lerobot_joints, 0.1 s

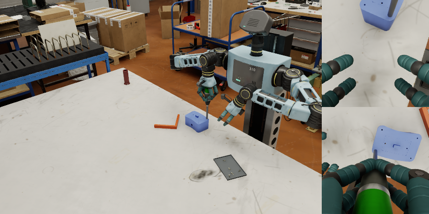R joints 92 29 -70 113 -81 108 -14, 372 -57 195, 1 1 -100, 17 -99 -1, 0, tips 20 -5 126, 19 5 126, -19 12 130, -19 -15 130. L joints 76 57 -75 136 -97 68 -83, 365 56 108, 16 -47 -87, -95 -31 -1, 54, tips 19 35 118, 19 -35 118, -19 -35 118, -19 35 118. Torso joints 567. Base. Camera 1352 833 929, -52 -69 -51, -78 63 -6
{"right_j1.pos": 91.9, "right_j2.pos": 28.7, "right_j3.pos": -69.7, "right_j4.pos": 113.2, "right_j5.pos": -80.6, "right_j6.pos": 108.0, "right_j7.pos": -13.6, "right_grip.pos": 0, "right_thumb_x.pos": 19.6, "right_thumb_y.pos": -5.4, "right_thumb_z.pos": 125.9, "right_index_x.pos": 18.6, "right_index_y.pos": 5.4, "right_index_z.pos": 126.4, "right_middle_x.pos": -18.6, "right_middle_y.pos": 12.4, "right_middle_z.pos": 129.6, "right_ring_x.pos": -18.6, "right_ring_y.pos": -15.5, "right_ring_z.pos": 129.8, "left_j1.pos": 75.8, "left_j2.pos": 56.7, "left_j3.pos": -75.0, "left_j4.pos": 136.3, "left_j5.pos": -96.9, "left_j6.pos": 67.9, "left_j7.pos": -83.1, "left_grip.pos": 48, "left_thumb_x.pos": 18.5, "left_thumb_y.pos": 35.1, "left_thumb_z.pos": 117.9, "left_index_x.pos": 18.6, "left_index_y.pos": -35.2, "left_index_z.pos": 117.7, "left_middle_x.pos": -18.6, "left_middle_y.pos": -35.0, "left_middle_z.pos": 117.6, "left_ring_x.pos": -18.6, "left_ring_y.pos": 35.0, "left_ring_z.pos": 117.7, "t1.pos": 567.1, "forward.pos": 0.0, "left.pos": 0.0, "turn_left.pos": 0.0}

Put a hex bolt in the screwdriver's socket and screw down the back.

{"right_j1.pos": 90.8, "right_j2.pos": 29.1, "right_j3.pos": -70.6, "right_j4.pos": 113.7, "right_j5.pos": -81.9, "right_j6.pos": 106.9, "right_j7.pos": -14.0, "right_grip.pos": 0, "right_thumb_x.pos": 18.1, "right_thumb_y.pos": 9.6, "right_thumb_z.pos": 116.6, "right_index_x.pos": 18.6, "right_index_y.pos": -21.7, "right_index_z.pos": 106.6, "right_middle_x.pos": -18.6, "right_middle_y.pos": -22.9, "right_middle_z.pos": 104.2, "right_ring_x.pos": -18.6, "right_ring_y.pos": 22.1, "right_ring_z.pos": 104.0, "left_j1.pos": 75.8, "left_j2.pos": 56.6, "left_j3.pos": -75.0, "left_j4.pos": 135.9, "left_j5.pos": -96.7, "left_j6.pos": 67.9, "left_j7.pos": -83.4, "left_grip.pos": 49, "left_thumb_x.pos": 18.5, "left_thumb_y.pos": 35.3, "left_thumb_z.pos": 118.0, "left_index_x.pos": 18.6, "left_index_y.pos": -35.7, "left_index_z.pos": 118.5, "left_middle_x.pos": -18.6, "left_middle_y.pos": -34.7, "left_middle_z.pos": 117.9, "left_ring_x.pos": -18.6, "left_ring_y.pos": 35.5, "left_ring_z.pos": 118.1, "t1.pos": 566.4, "forward.pos": 0.1, "left.pos": 0.1, "turn_left.pos": 0.0}
